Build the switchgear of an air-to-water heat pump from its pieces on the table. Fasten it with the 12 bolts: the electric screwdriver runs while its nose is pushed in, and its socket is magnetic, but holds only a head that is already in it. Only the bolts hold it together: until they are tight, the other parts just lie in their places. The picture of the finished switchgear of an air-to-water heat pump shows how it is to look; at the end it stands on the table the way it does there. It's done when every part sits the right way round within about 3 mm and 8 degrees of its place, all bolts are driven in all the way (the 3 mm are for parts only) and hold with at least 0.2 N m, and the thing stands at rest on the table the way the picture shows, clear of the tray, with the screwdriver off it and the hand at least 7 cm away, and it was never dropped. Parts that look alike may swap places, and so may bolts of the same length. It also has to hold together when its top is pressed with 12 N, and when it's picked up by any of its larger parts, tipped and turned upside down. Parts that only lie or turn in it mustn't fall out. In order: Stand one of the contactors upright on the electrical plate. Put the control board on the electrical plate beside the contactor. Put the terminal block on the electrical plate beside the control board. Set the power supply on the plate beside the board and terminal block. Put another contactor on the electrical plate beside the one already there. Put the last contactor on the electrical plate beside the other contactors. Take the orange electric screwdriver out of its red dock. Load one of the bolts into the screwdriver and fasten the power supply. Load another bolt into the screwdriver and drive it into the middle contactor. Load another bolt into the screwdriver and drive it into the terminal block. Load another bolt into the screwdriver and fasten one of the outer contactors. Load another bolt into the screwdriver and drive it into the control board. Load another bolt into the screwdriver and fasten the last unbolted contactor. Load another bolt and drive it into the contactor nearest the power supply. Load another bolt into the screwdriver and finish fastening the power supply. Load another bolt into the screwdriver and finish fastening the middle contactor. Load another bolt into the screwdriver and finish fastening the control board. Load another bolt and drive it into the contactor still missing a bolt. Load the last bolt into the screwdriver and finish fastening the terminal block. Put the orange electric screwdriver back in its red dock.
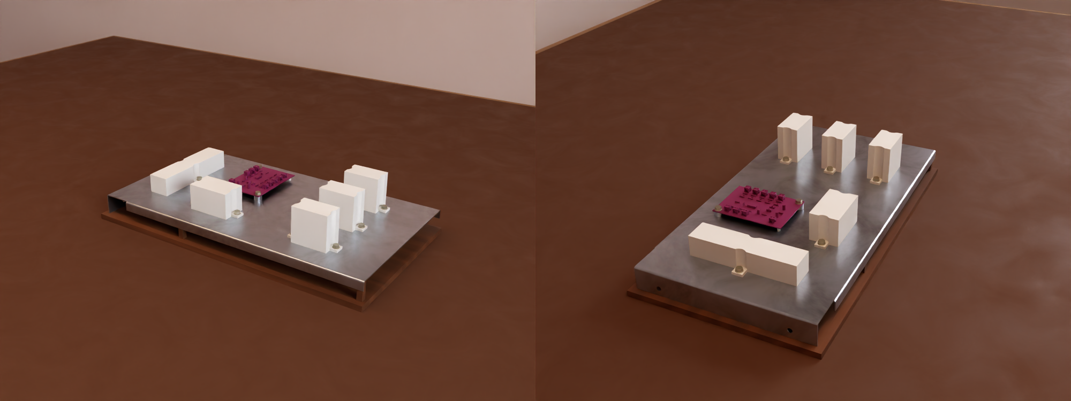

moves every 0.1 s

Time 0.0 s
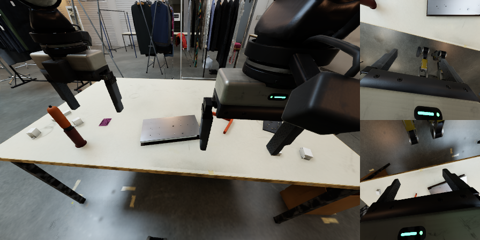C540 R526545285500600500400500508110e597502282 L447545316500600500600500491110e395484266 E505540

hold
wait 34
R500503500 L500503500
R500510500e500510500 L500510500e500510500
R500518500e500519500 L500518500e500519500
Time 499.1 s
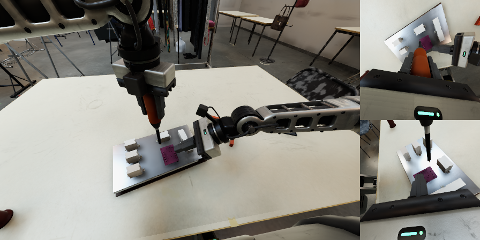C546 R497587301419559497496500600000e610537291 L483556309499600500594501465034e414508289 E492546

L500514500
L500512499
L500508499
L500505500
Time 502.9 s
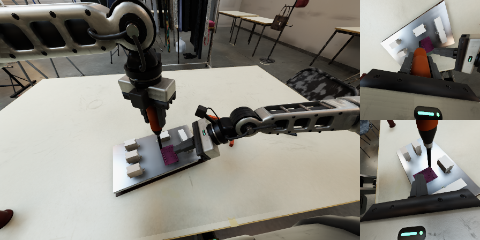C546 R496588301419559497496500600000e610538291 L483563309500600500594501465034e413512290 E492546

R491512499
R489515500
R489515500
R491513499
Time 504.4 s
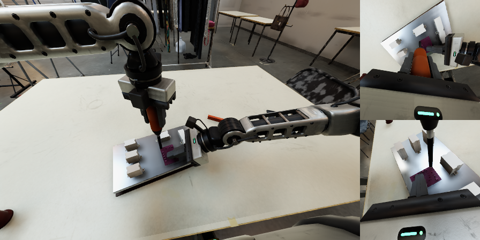C546 R490597301419558497496499600000e604544296 L483563309500600500594501465034e413512291 E492546

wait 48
L500501500
L500504501
L500506501
L500506500
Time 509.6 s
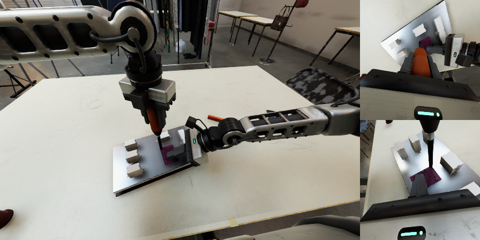C546 R490597301419558497496499600000e604544296 L483564309500600500594501465034e413512291 E492546

L500507500
L500506500
hold
L500505500
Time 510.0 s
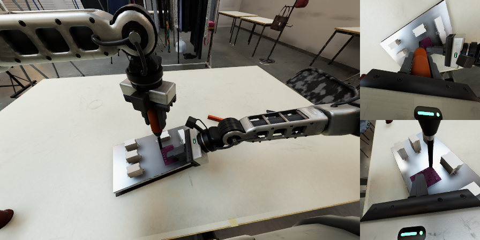C546 R490597301419558497496499600000e604544296 L483565309499600501594501465034e413513291 E492546

hold
hold
hold
L500505500
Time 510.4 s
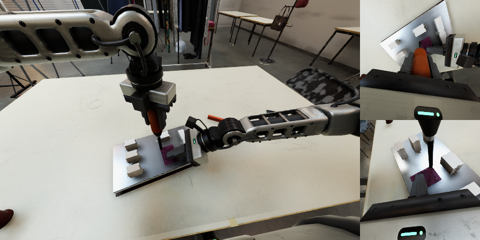C546 R490597301418558497496499600000e604544296 L483565309499600501594501465034e413513291 E492546

hold
L500506500
hold
hold
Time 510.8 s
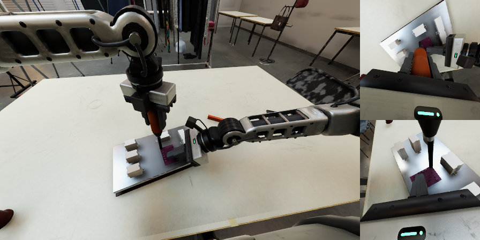C546 R490597301418558497496499600000e604544296 L483565309499600501594501465034e413513291 E492546

hold
L500506500
hold
hold
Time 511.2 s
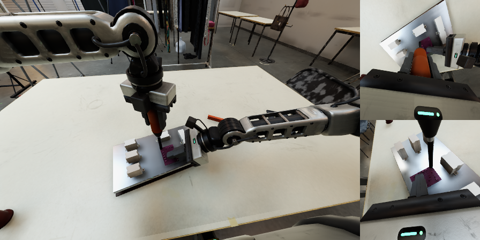C546 R490597301418558497496499600000e604544296 L483565309499600501594501465034e413513291 E492546

hold
hold
hold
hold
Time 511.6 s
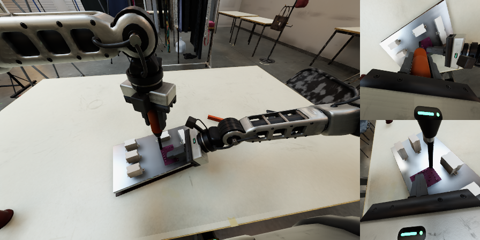C546 R490597301418558497496499600000e604544296 L483566309499600501594501465034e413513291 E492546

hold
hold
hold
hold
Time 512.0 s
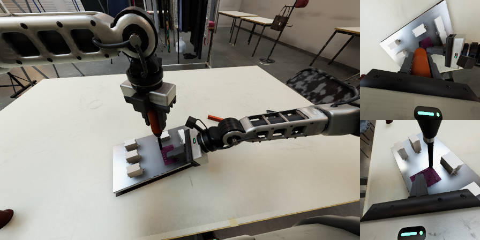C546 R490597301418558497496499600000e604544296 L483566309499600501594501465034e413513291 E492546

hold
hold
hold
hold
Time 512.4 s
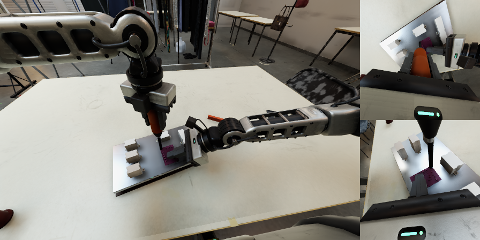C546 R490597301418558497496499600000e604544296 L483566309499600501594501465034e413513291 E492546

hold
hold
hold
hold
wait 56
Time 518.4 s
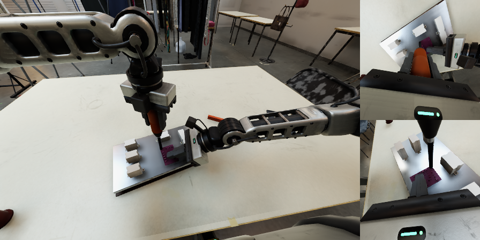C546 R490597301418558497496499600000e604544296 L483566309499600501594501465034e413513291 E492546

hold
hold
hold
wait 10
L501495500
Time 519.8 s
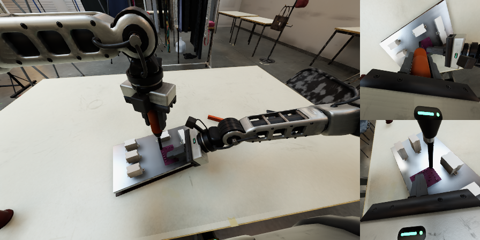C546 R490597301418558497496499600000e604544296 L483566309499600501594501465034e413513291 E492546

L500473499
L500461499
R500503500 L500469499
R500501500 L500485500e501490497
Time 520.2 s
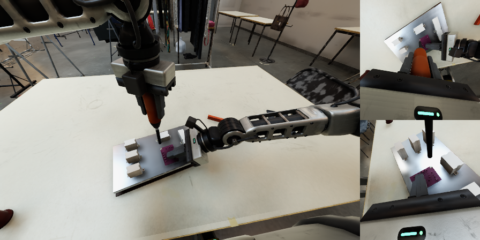C546 R490597301419558497496499600000e604544296 L483554308500600501594501465034e414508290 E492546

R501497500 L500491501
R503491500 L500492500
R507483500
R512477500e512482492 L502497499
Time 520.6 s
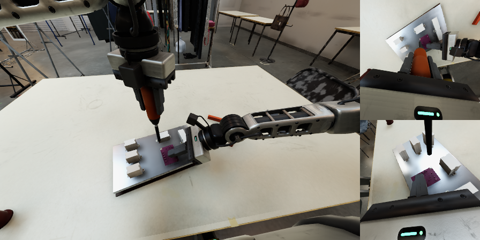C546 R492593301419559497496500600000e605542295 L483551308500600500594501465034e414505289 E492546

R518473500 L507495497
R522472501499501499500 L516488493
R524474502497502499500 L526481488
R527481504493505497514 L534476484
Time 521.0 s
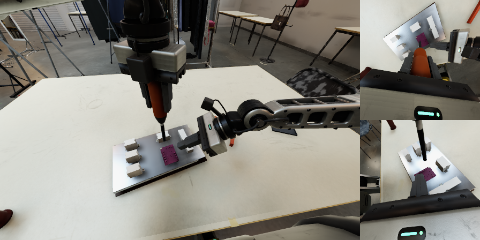C546 R501581302420560497498502600000e614534287 L490546305499600500594501465034e420502290 E492546

R531490508487510495510 L539474483
R534498511482515492500 L540473484e538478499
R537504514479519490500 L539474485
R538507515478521489500 L536478487
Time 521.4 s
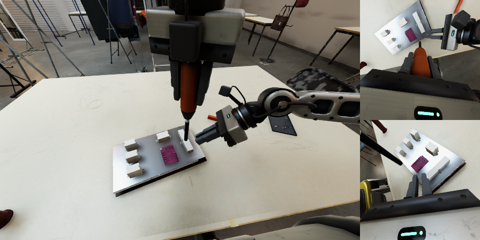C546 R516579306426567498520525595010e621531276 L507535298499600500594501465034e437494290 E492546

R538508515478522489500 L531487493
R538508515478523490500 L524496499
R537507515479524490500 L516502502
R537507516481525489500 L509504503
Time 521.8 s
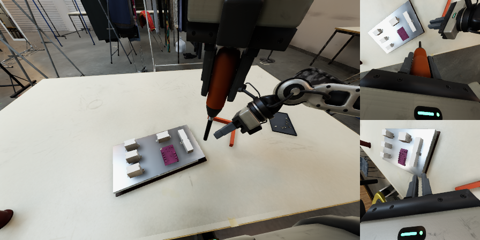C546 R532582313436577498555548569010e624531270 L517532297499600500594501465034e447492289 E492546

R537507516482526489500 L504502502
R538507515482526489500 L501500501
R538507515483527489500
R537507515485528489500
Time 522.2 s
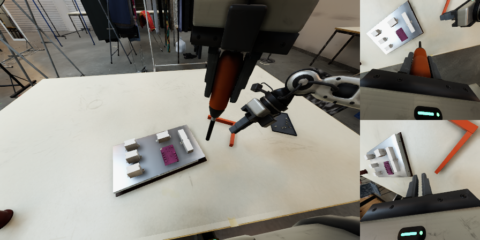C546 R549585319449586498583549526010e625530267 L519533297500600500594501465034e449492289 E492546

R537507513486528489500
R538506513487528489500
R539507514488529489500
R539507515488530490500
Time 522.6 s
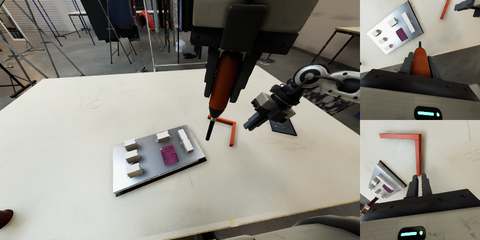C546 R566588326463593499591536479010e625530265 L519533297500600500594501465034e448492290 E492546

R539508516490530490500
R538507515491530490500e499496504
R538506515492531489500
R539506515494531489500
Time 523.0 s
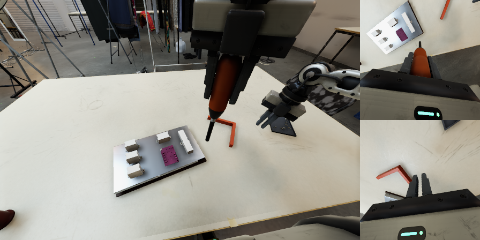C546 R583592332477597499574517435010e625530267 L519534297500600500594501465034e448493290 E492546

R539507514495531490500
R539506513496531490500
R538507514497531490500
R534508514498529491500
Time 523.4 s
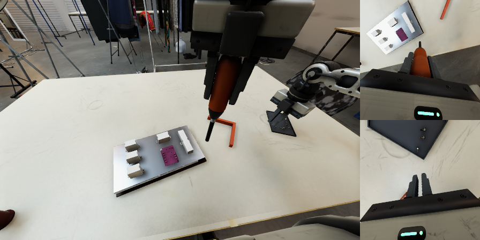C546 R600595338492600500538503407010e624531269 L519534297500600500594501465034e448493290 E492546

R526511511499523492500
R517513507500515495500e497498507
R509513503500507497500 Le501501498
R503510501e499500503
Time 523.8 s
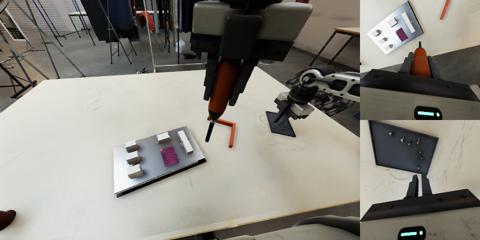C546 R608600342500600500514500401010e623532272 L519534297500600500594500465034e448493290 E492546

R500505500500500500500 Le501502498
Re500496501
R500501499500500500500 Le500502499
Re500496501
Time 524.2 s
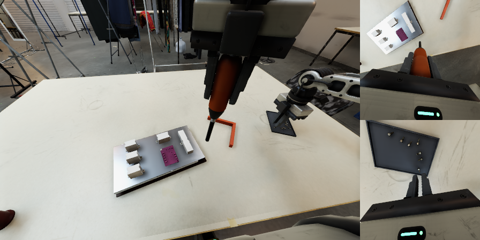C546 R608601342500600500513500401010e623531273 L519534297500600501594501465034e448492289 E492546

R500501500
hold
L500500500
hold
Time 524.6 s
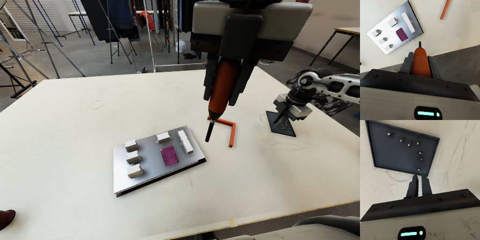C546 R608602342500600500513500401010e622531273 L519535297500600500594501465034e448493290 E492546

hold
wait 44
R501501500
R503502500500499500500
R505504501500497500500
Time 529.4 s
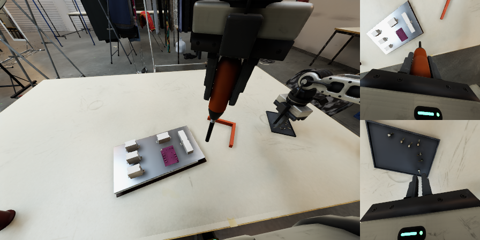C546 R609603342500600500515500401010e622531273 L519534297500600500594501465034e448493290 E492546

R507505501500496500500
R507506501500496500500
R507507500500497500500
R506507500500498500500
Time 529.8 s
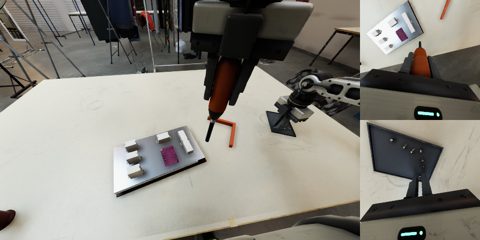C546 R612606342500600500520500402010e622532273 L519534297500600500594501465034e448493290 E492546

R503506501
R501504501
R500503500
R500503500
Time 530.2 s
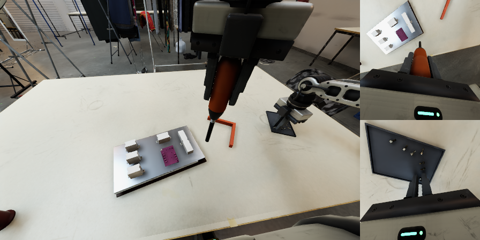C546 R613608343500600500520500402010e622532274 L519534297500600500594501465034e448493290 E492546

R500502500
hold
R500500500500500500490
hold
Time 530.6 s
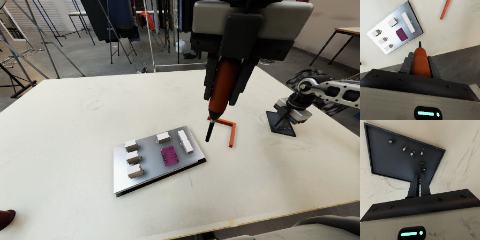C546 R613608343500600500520500402006e622532274 L519534297500600500594501465034e448493290 E492546

hold
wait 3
R500500500500499500500
R501500501500497500500
R502499502500494500500
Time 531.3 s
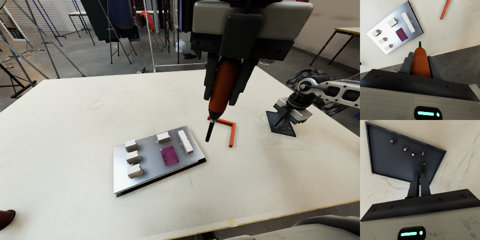C546 R613608343500600500524500403006e622532274 L519534297500600500594501465034e448493290 E492546

R502499504500489500500
R502499506500486500500
R503499508500484500500
R503499508500483500500
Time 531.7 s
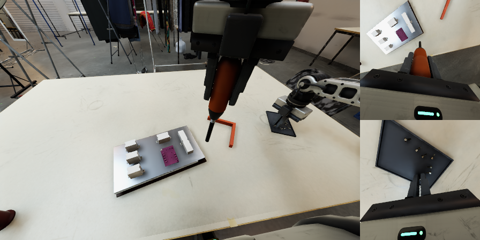C546 R614608346500600500544500410006e621533276 L519534297500600500594501465034e448493290 E492546

R504499507500483500500
R504500507501483500500
R504500507501483500500
R504501507500483499500
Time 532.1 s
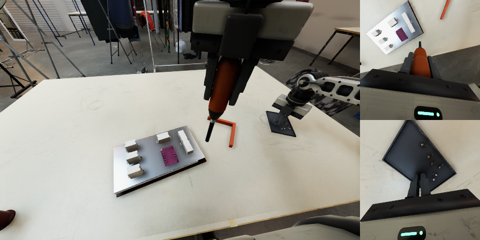C546 R616607349500600500566500425006e619533279 L519534297500600500594501465034e448493290 E492546

R504501507500483499500
R504500507500484500500
R504500506500486500500
R503500505500489500500
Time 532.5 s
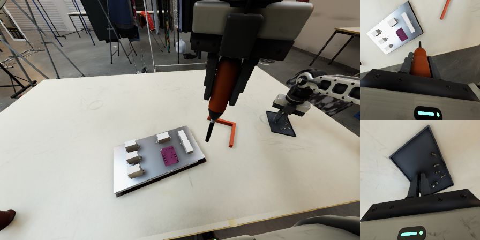C546 R618608352500600500581500442006e617534282 L519534297500600500594501465034e448493290 E492546

R501500503500494500500
R500500502500497500514
R500500501500499500503
hold
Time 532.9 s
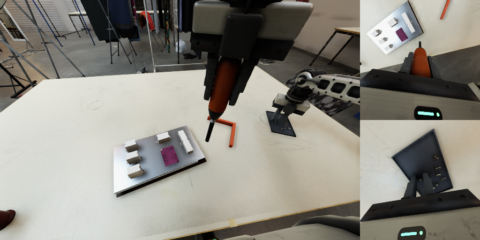C546 R618608352500600500584500445008e617534283 L519534297500600500594501465034e448493290 E492546

hold
hold
R499500499
R498500497
R497500495
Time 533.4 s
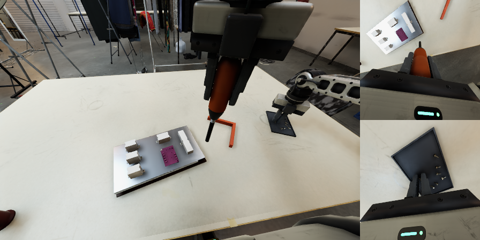C546 R617608352500600500584500445008e617534282 L519534297500600500594501465034e448493290 E492546

R497501494
R497500493
R496500494
R497501495
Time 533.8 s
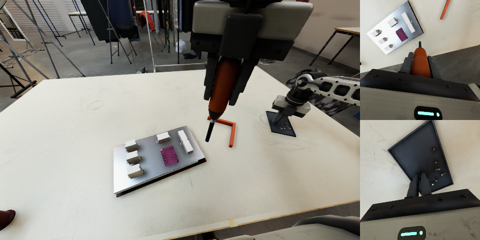C546 R616608349500600500584500445008e619534280 L519534297500600500594501465034e448493290 E492546

R498502497
R498502498
hold
hold
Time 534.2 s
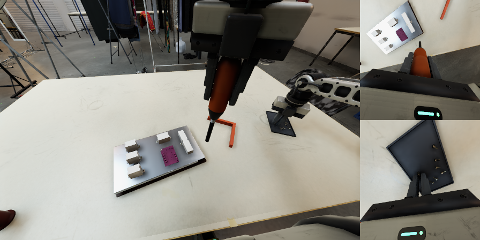C546 R615608348500600500584500445008e619534279 L519534297500600500594501465034e448493290 E492546

R499502499500500500492
hold
hold
hold
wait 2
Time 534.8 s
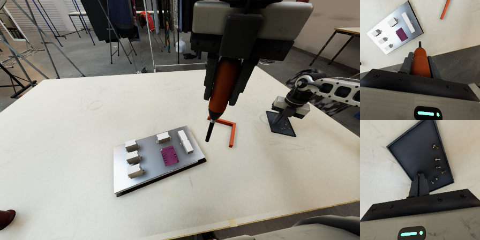C546 R615608348500600500584500445002e619534279 L519534297500600500594501465034e448493290 E492546

hold
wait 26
R500500499
R501496499
R500489499500499501500
